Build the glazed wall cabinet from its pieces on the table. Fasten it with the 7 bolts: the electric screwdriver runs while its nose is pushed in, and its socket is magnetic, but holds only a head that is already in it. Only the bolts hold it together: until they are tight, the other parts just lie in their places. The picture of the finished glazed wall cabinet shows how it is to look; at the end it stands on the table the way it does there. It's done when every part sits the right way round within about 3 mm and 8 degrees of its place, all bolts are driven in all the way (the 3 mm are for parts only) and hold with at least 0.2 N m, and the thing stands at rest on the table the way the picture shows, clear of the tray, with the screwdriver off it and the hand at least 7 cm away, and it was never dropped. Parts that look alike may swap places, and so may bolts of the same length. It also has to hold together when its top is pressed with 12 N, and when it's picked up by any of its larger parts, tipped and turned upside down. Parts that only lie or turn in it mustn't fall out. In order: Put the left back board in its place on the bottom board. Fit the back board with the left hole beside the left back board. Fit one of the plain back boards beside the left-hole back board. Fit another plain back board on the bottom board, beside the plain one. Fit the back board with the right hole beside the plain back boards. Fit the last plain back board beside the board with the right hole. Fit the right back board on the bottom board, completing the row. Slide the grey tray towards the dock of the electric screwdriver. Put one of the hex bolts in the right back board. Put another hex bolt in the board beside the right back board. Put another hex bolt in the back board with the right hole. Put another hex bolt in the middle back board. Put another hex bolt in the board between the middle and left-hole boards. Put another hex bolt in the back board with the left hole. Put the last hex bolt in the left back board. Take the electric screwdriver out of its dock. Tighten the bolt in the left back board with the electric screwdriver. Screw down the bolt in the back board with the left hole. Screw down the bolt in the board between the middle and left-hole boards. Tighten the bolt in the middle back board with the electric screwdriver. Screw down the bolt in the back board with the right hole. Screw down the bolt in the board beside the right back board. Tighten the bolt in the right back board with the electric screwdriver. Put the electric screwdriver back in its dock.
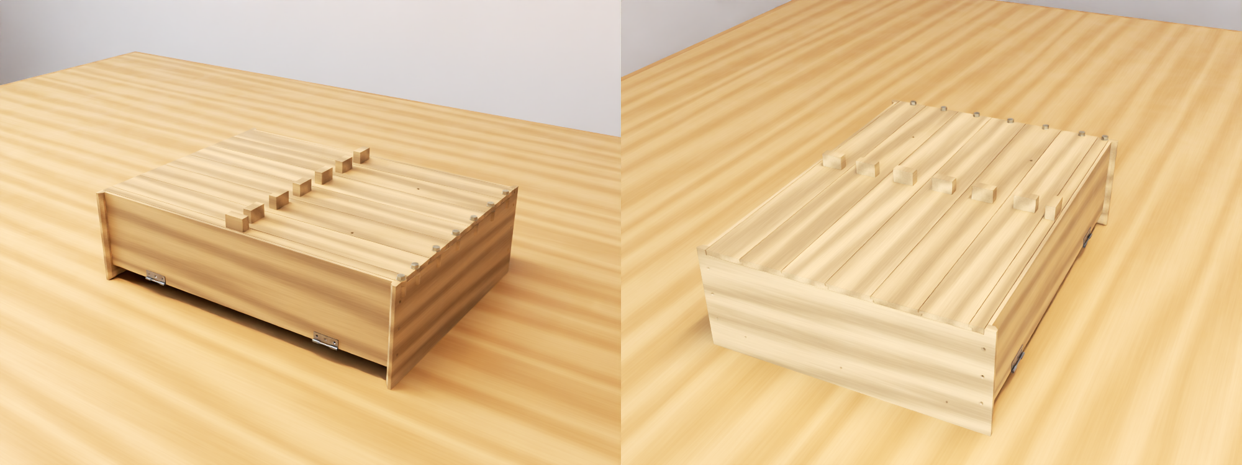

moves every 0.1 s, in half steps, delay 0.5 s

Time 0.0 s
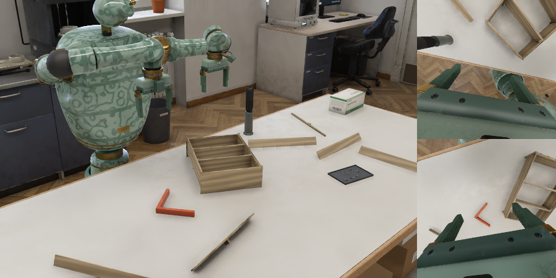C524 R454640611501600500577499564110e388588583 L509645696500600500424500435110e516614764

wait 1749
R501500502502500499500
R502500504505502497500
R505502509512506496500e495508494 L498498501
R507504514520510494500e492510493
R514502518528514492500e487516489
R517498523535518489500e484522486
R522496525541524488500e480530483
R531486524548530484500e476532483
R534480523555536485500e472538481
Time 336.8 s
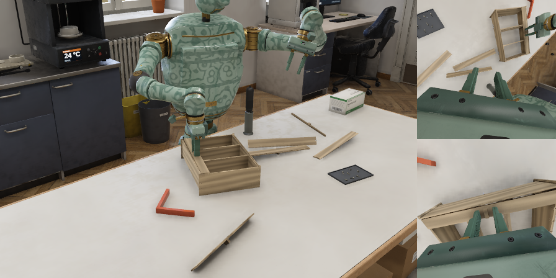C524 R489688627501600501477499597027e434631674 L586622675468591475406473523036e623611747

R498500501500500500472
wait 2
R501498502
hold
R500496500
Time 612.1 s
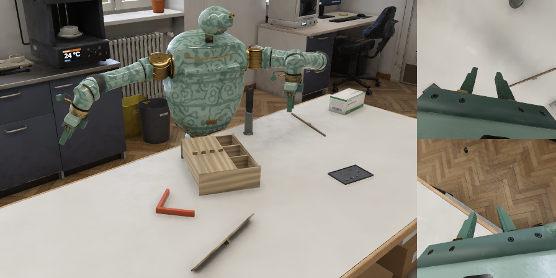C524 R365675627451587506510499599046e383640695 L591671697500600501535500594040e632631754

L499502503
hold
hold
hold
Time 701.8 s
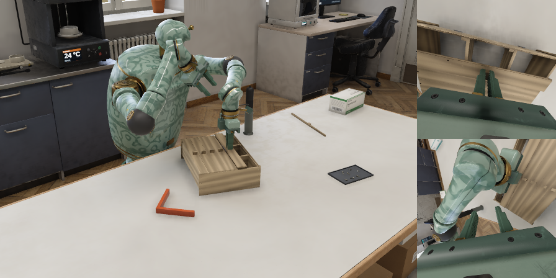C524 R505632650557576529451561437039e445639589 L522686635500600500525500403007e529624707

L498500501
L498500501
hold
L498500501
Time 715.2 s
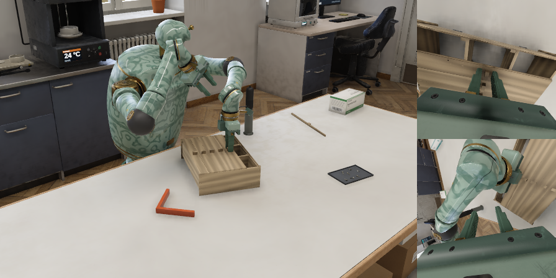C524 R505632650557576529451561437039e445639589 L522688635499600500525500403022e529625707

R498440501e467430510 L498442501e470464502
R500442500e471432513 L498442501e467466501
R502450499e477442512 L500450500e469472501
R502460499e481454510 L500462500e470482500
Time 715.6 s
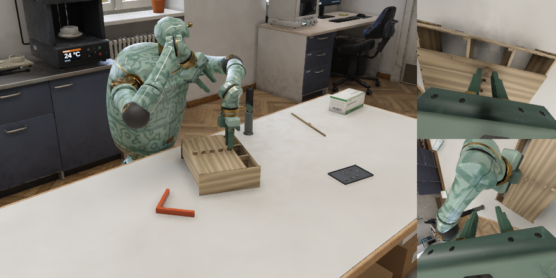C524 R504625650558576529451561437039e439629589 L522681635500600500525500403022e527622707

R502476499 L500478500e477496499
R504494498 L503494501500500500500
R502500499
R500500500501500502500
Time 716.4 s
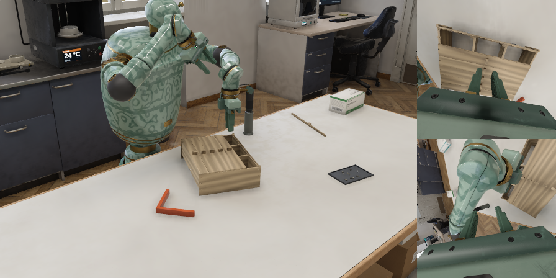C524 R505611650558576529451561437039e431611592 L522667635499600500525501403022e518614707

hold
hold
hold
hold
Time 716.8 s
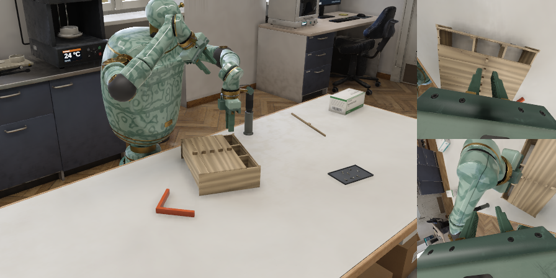C524 R505610650557577530451561438039e431610592 L522667635500600500525500403022e518614707

R500500500
hold
hold
hold
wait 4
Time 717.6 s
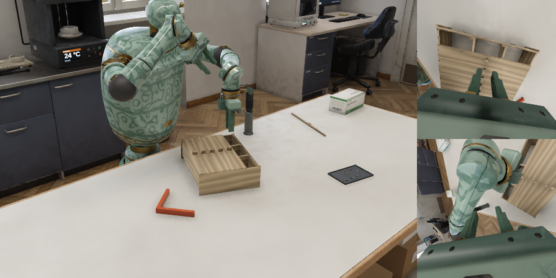C524 R505611650557576530451561438039e431610592 L522667635500600500525500403022e518614707

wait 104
R498498501500502500500
R497500495506510499500 L502496508500502500500
R497502486512518498500 L506494515501504497500
R497506477520530499500 L510494519500506496500
R495508469525542500505 L512492523500508496500
R492508463530548500500 L513490529500510496500
R492508459533552499497 L513488534502512495500
R491508457535554498500 L515488537502514495500
R491510457534554500500 L519486540501516493500e536498538
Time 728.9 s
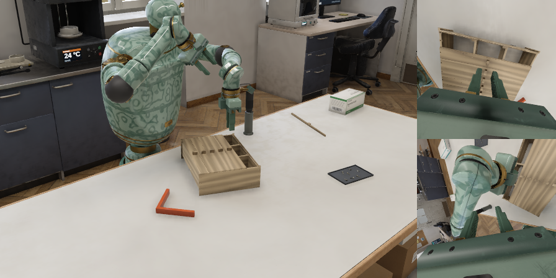C524 R505611647562574528444566450039e427612591 L523666638501600500523500403022e522613710

R491510457534554500507 L523484544501516493500
R493510456534554500500 L525486548501516493500
R491512453534556500500 L525486548501516493500
R490514451533556499500 L524486546503516492500
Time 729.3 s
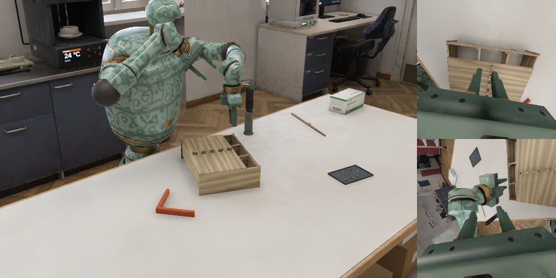C524 R504613639570568521433573485044e418614589 L526664643505600500516499401022e527612714

R487514448533554499500 L526486545503516492500
R486516447534554500500 L523486544500516491500
R486518444534556500500 L522486543500516491500
R485518440531556499500 L522486543503516492500
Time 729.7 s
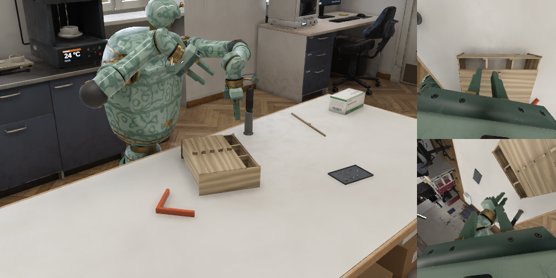C524 R502616628577564507439570537041e406615589 L532661654511599499502498400022e537610726

R484522434531556499500 L523486544503516492500
R482526431531554499500 L523486544501516493500
R483528432527548500500 L523486544501516493500
R482526435522542500505 L521484545503516492500e516504544
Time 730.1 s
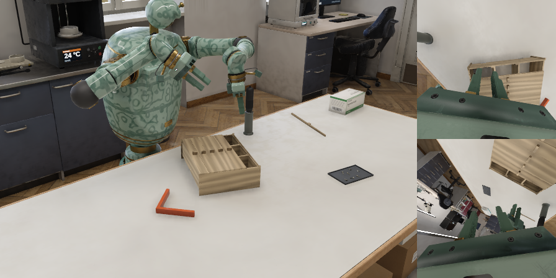C524 R499619618577563493458558570041e401615590 L536658662517599497491498400022e541609733

R481526442518536500500 L520484543503516492500
R480526445516530501497 L520486543501516493500
R477530435516532501500 L521486545500516491500
R474536421516538501500 L520486543500516491500
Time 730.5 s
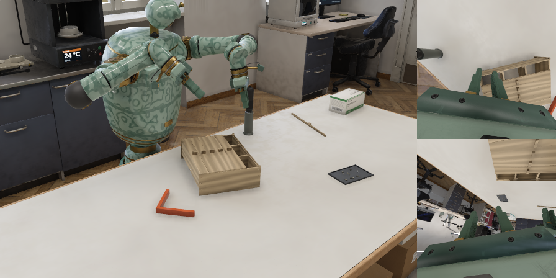C524 R496625602571567477495537593041e395616591 L542655672523597495478500403022e546607745

R473540410518540500500 L520486542501516493500
R474542407518540500500 L520486542503516492500
R473542415514536502500 L520486543503516492500
R476538424512532501504 L521484545501516493500
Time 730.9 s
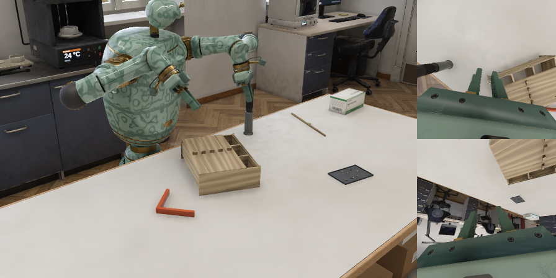C524 R492630591565570470516526595043e391617592 L546652680527596492467502405022e549608753

R481530438509526500500 L523484544501516493500
R486528447507522501497 L523484544500516491500
R485532440507522501500 L522484543500516491500e498516548
R482540431510526502500 L520486543503516492500
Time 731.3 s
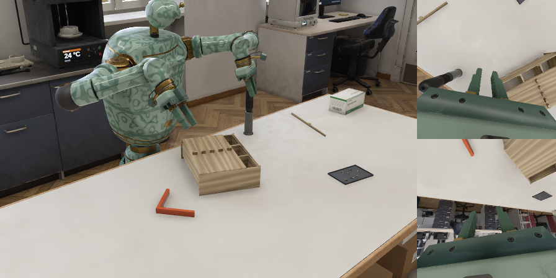C524 R487639572555575463543513589043e387618593 L551649689532594489456505410022e551608764

R476546420510530502500 L520486543503516492500
R474550412510532502500 L520486543501516493500
R473552410510530502500 L520486542500514491500
R474552412508530503500 L519488540500514491500
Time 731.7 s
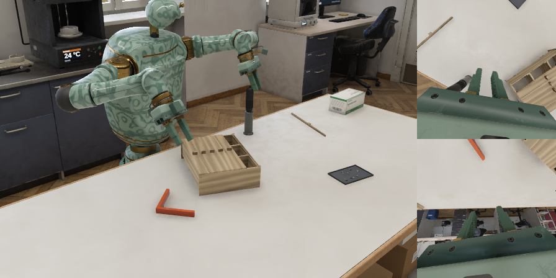C524 R482647556546578458561506579044e388619593 L556646700537592484444508417022e551611778

R473554415505530502500e537510492 L517488536501514493500
R475554418505528502504 L517488532502512495500
R478550423505526502500 L513490529502510495500
R483548432505522502500 L511492526500508496500
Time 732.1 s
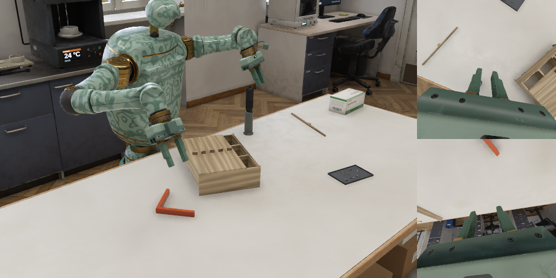C524 R478657540537582456575502566044e391621592 L560643708540590480437511424022e550613786

R487534448503516501497 L510492519501506497500
R491520466500512500500 L507492514501504497500
R495508482500506500500 L504496507499502498500
hold
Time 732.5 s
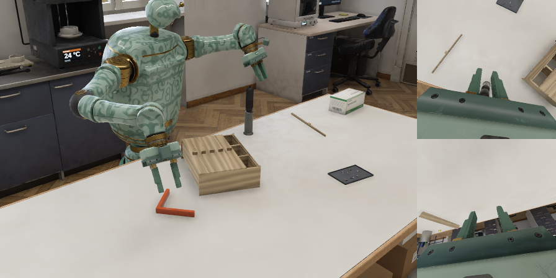C524 R472670520525585454588499547048e402625590 L564640716543587476429516431022e547615798

R500498500
hold
L498498501
hold
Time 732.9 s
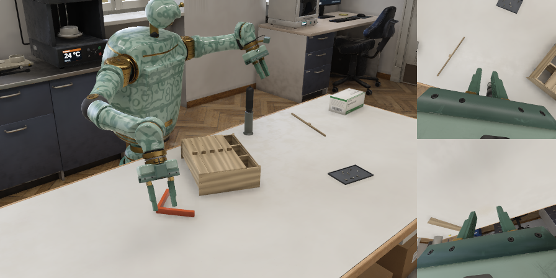C524 R470675512520587454592499538045e408627590 L566639719543587475428517433022e546616801

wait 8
B499499500
B498496501
B496492503
B493489504
B491486505
B490483506
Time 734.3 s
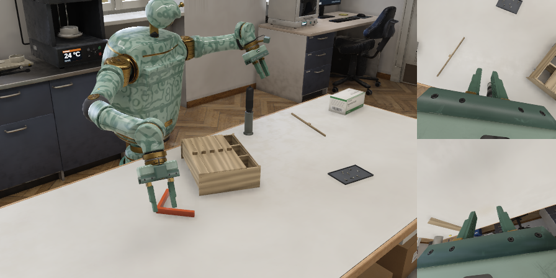C524 R470675512520586454592499538045e409627589 L566639719543587475427517433022e546616801

B488479507
B486476508
B484473509
B483470510
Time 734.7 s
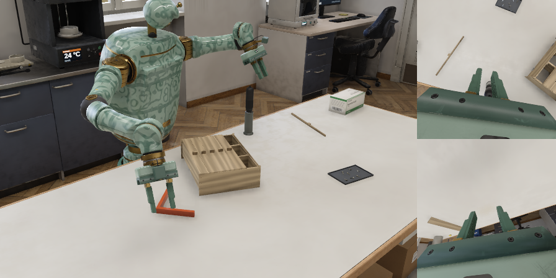C524 R468676510520587454592499539045e407627588 L563639718543587475428517433022e542616800

B482468511
B480465512
B478463512
B477461513
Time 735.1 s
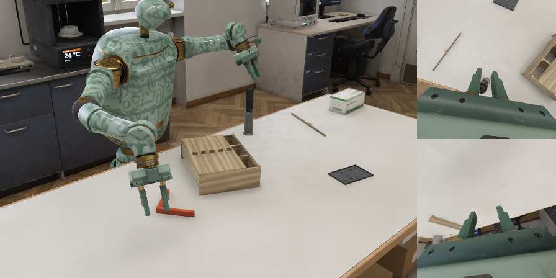C524 R463676506521586455591499541045e399627581 L553639716544587476429517431022e529616797

B476459514
B475457515
B474455515
B474454515
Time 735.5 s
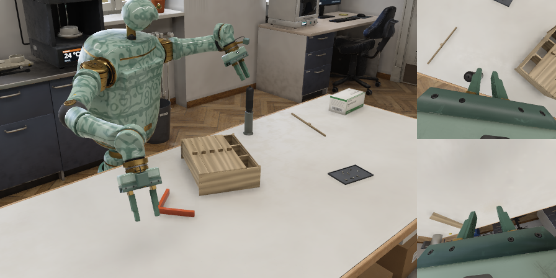C524 R458676500523586455590499544045e392627574 L542639713545587477431517429022e516616794

B473453516
B472452516
B472452516
B472451516
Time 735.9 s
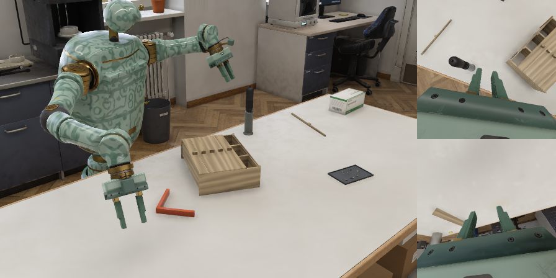C524 R448675491525586456588499548045e378627560 L522639707546587479435517426022e490616785

B472451517
B473452517
B473453516
B473453515
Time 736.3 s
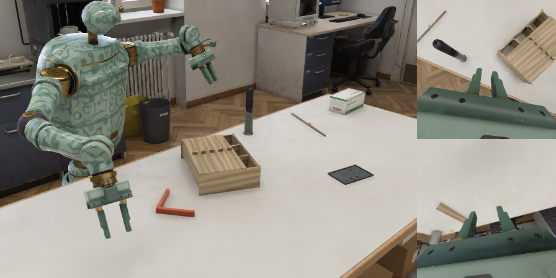C524 R441676482527586457586499552045e369627550 L505639701546587481438517423022e473616779

B473454515
B474455515
B475457515
B476459514
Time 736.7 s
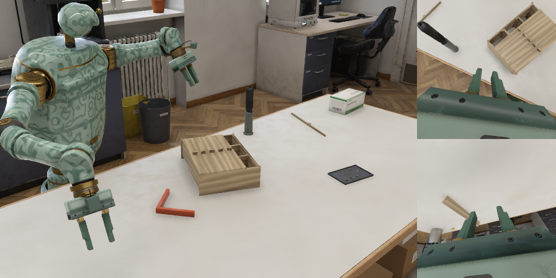C524 R432676471529586459583499556045e358627535 L486639693547586484442517420022e450616770

B477460513
B479462513
B480465512
B481468511
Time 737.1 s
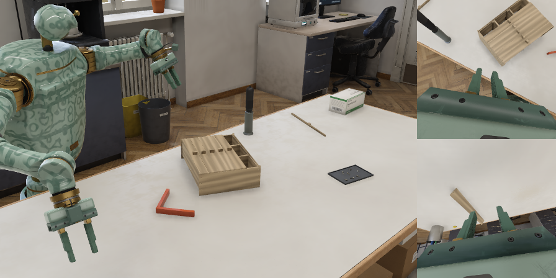C524 R424676460531586460580499559045e347627521 L468639684548586486446517418022e429616759

B482470510
B484473509
B486476508
B488479507
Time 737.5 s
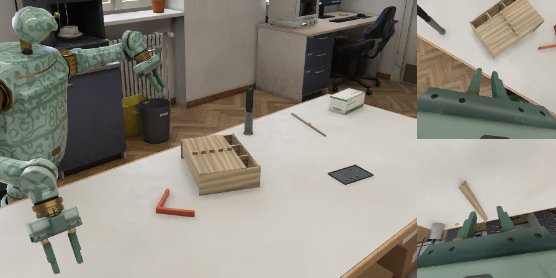C524 R417676449532586462578499563045e336627505 L451639675549586488449517415022e407616748

B490482506
B491485505
B493489504
B496492503
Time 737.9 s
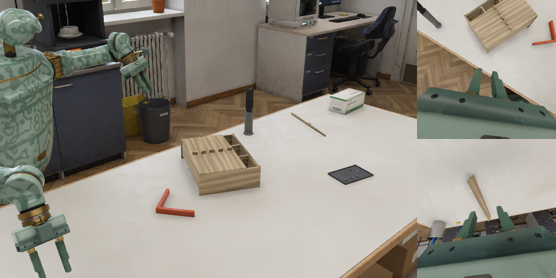C524 R413676442534586463576499565045e331627496 L440639669549586489452517414022e394616740

B498496501
hold
hold
hold
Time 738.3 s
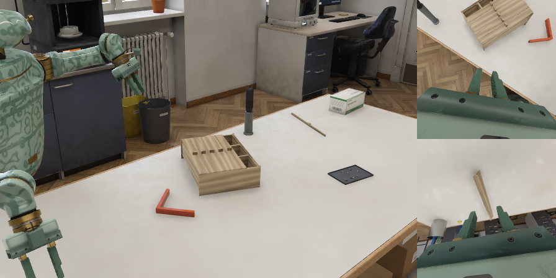C524 R411676438534587463575499567045e328627491 L434639665549587490453517413022e387616736

hold
hold
hold
hold
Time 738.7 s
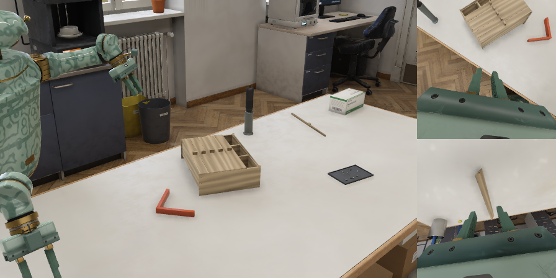C524 R410676437534587463574499567045e327627491 L433639664549587490454517413022e386616735

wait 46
R500502500
R499516498
R500534496
R502556495500498500500
R503572492
R503582492
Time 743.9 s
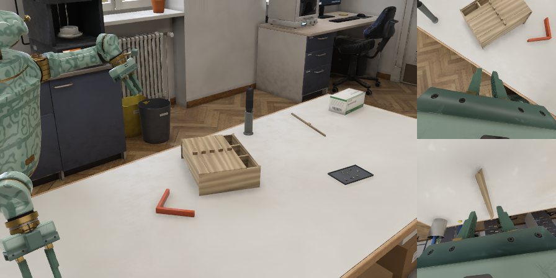C524 R410676437534586463574499567045e327627491 L433639665549587490454517413022e386616736

R501586493499498498500
R500578496
R499564498
R500546500
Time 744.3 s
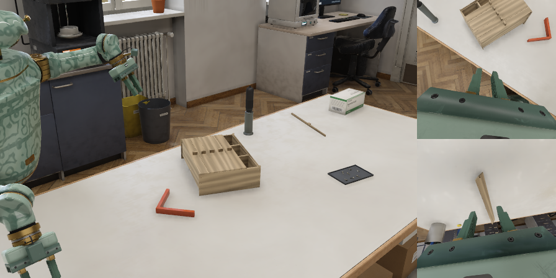C524 R411685436534587464574499567045e329630491 L433639665549587490454517413022e386616736

R499530498
R497514499
R498504501
hold
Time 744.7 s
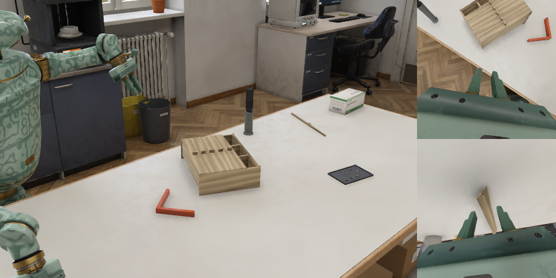C524 R411702435535586464573499568045e334637495 L433639664549587490454517413022e386616736

hold
hold
hold
hold
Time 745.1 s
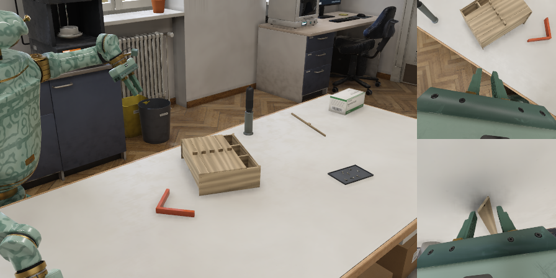C524 R411708434535586464573499568045e336641497 L433639665549587490454517413022e386616736

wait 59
R500500500500500500460
R500500500500500500460
R500498500500500500460
R497500499499500503486
hold
R498500501500500500500
R498496501 L499500498
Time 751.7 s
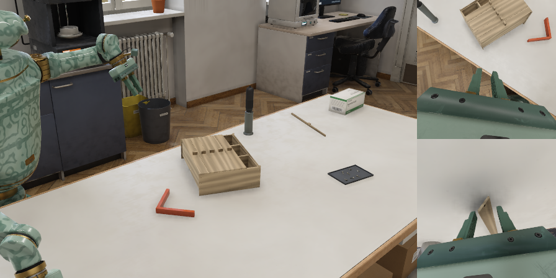C524 R411708434535586464573499568044e337641497 L433639665549587490454517413022e386616736

R498484501 L499500494497498504500
R501464502 L501502488496498509504
R502442508497496499500 L502504483495498512500
R505430518494490501500 L502508478494496514500
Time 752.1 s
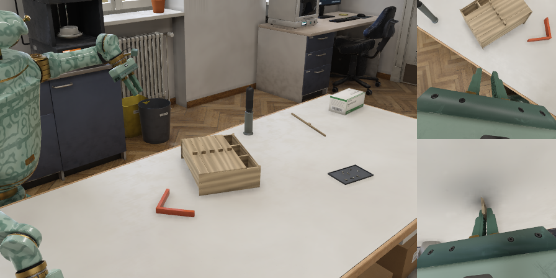C524 R411708434535586463573499568004e337641497 L433639665549587490454517413022e386616736

R511436546485474501500e450466474 L502508474492494520500
R518450574478460500500 L504510469490494523500
R519462592474454502500 L505512461488492524500
R517468597472450503500 L504514460487492527504
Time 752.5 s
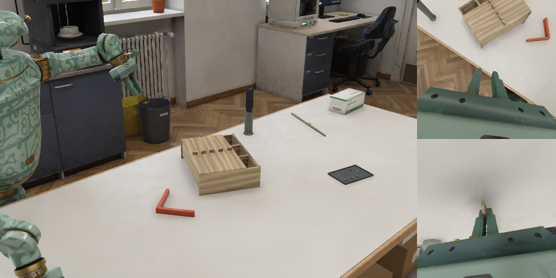C524 R411704435535586463573499568004e335639496 L433640663547588489454514412026e387616734

R518470599470448502500 L505514457488492529500
R520470598470448502500 L506512456488492529500
R521470597470448502500 L505512454485492528500
R523470596470448502500 L506512456485492528500
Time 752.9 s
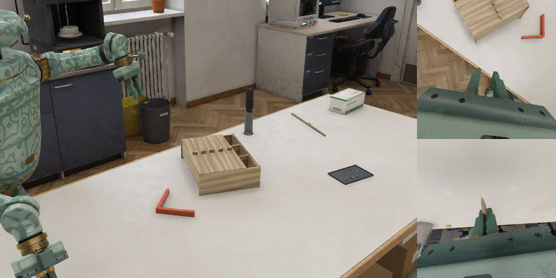C524 R413691444541582461560508579004e325633491 L434642658534593486456503410026e391615729

R523468596469450501500 L509510457486490530500
R521466597469450501500 L508508455488490529500
R520468598470448502500 L506510456487492527504
R518470599470448502500e511494499 L505510457485492528503
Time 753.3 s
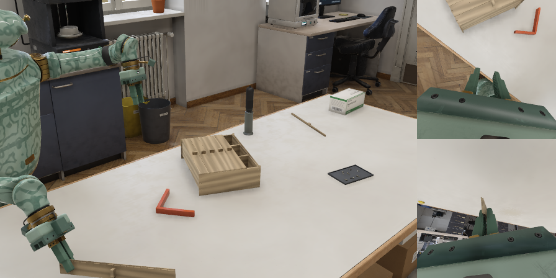C524 R417685464554575461528528592004e317630489 L435645648515597479463486408030e396615721

R520472603471450501500 L506508456486492530500
R522470603471450501500 L508508455486492530500
R520468603470450502500 L507506453485490528500
R515468603469448501500 L505508454487490527500
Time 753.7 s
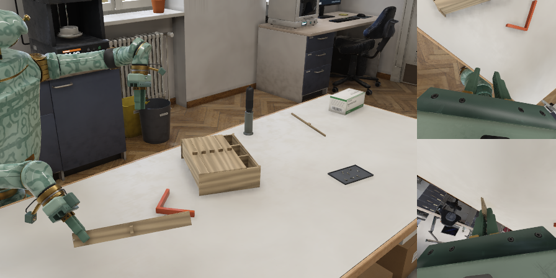C524 R423677487568566468489552585004e316630488 L437648637493595469476468408030e401617710

R514468601470450500500 L506508456487492527504
R517468602471450501500 L506510456487492527500
R518468603470450502500 L502512456489492526497e503526449
R517470606470448502500 L498516458490492523500
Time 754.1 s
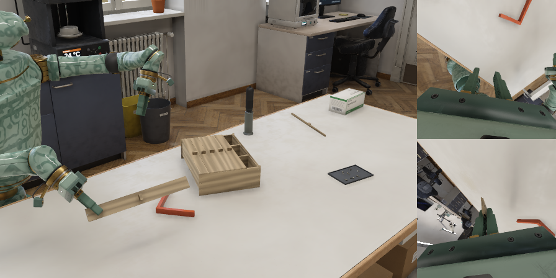C524 R427671509576562481459568561004e321630489 L439650628474587459490455411033e405620701

R515470603470448502500e554484521 L494520463490494516500e497534459
R514468601471450501500 L491522466494496510500
R512470600471450501500 L486522473
R509476599470450502500 L483524477499500503500
